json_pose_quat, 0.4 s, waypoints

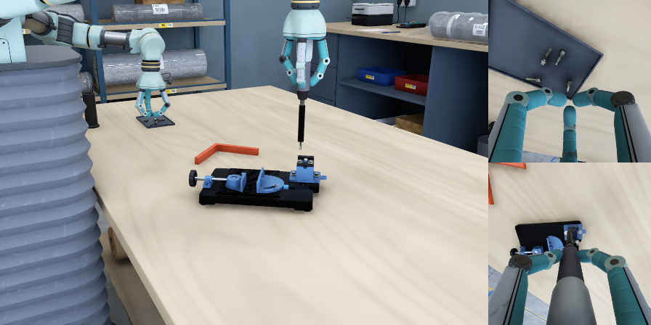R 643 -259 245, 1 0 -100, 35 -94 0, 21, tips 0 -20 145, 16 11 146, -15 8 146. L 486 389 35, -7 -6 -100, 83 -55 -3, 11, tips 0 13 133, 12 -7 133, -12 -7 132. Base. Camera 49 -1140 438, 43 84 -34, 89 -46 -1
{"right": {"position": [0.643, -0.259, 0.245], "rotation": [0.000, 0.984, 0.176, 0.003], "gripper": 0.021, "thumb": [0.000, -0.020, 0.145], "index": [0.016, 0.011, 0.146], "middle": [-0.015, 0.008, 0.146]}, "left": {"position": [0.486, 0.389, 0.035], "rotation": [0.007, 0.880, 0.473, -0.046], "gripper": 0.011, "thumb": [0.000, 0.013, 0.133], "index": [0.012, -0.007, 0.133], "middle": [-0.012, -0.007, 0.132]}, "base": [0.000, 0.000, 0.000]}

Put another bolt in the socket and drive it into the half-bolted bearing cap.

{"right": {"position": [0.644, -0.260, 0.239], "rotation": [0.006, 0.985, 0.175, 0.003], "gripper": 0.007, "thumb": [0.001, 0.004, 0.132], "index": [-0.014, -0.010, 0.122], "middle": [0.013, -0.008, 0.126]}, "left": {"position": [0.485, 0.389, 0.034], "rotation": [0.008, 0.880, 0.472, -0.045], "thumb": [0.000, 0.014, 0.133], "middle": [-0.012, -0.007, 0.133]}}
